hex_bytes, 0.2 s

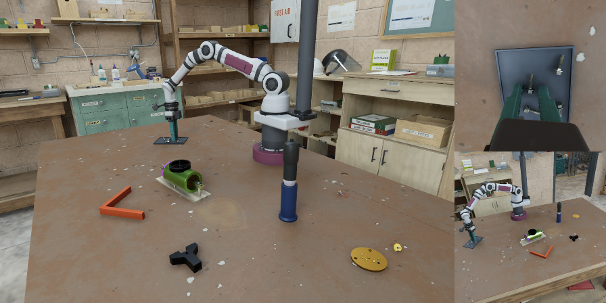R -270 393 1275, 0 100 0, -24 0 -97, 21. Camera 408, -1 35 94, 100 3 0

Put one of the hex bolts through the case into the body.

8008007FA800800800FFF
